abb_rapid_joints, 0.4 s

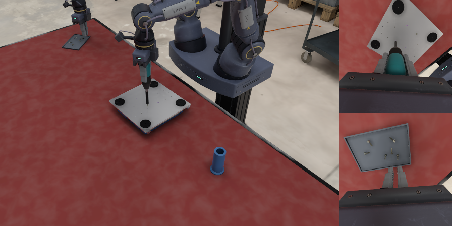R joints 15 48 -58 70 33 65 171, 419 -584 45, 0 4 -100, -84 -54 -2, 9. L joints -18 32 1 81 -20 74 -30, 506 115 199, 0 0 -100, -82 -57 0, 35. Torso joints 429. Base. Camera 1029 912 872, -46 -58 -67, -79 62 0
T_ROB_R: MoveAbsJ [14.7,48.0,-58.1,70.4,32.7,65.1,170.9], vmax, fine, tool0;
T_ROB_R: g_MoveTo 8.6;
T_ROB_L: MoveAbsJ [-17.9,32.4,1.2,80.9,-20.4,74.2,-29.7], vmax, fine, tool0;
T_ROB_L: g_MoveTo 34.8;
Set_torso [429.0];
Set_base [0.0,0.0,0.0];

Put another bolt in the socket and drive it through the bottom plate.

T_ROB_R: MoveAbsJ [13.7,51.6,-62.7,70.9,37.7,63.0,172.4], vmax, fine, tool0;
T_ROB_R: g_MoveTo 9.3;
T_ROB_L: MoveAbsJ [-17.8,32.6,1.2,81.5,-20.5,73.4,-29.7], vmax, fine, tool0;
T_ROB_L: g_MoveTo 1.1;
Set_torso [430.1];
Set_base [0.0,-0.1,0.0];
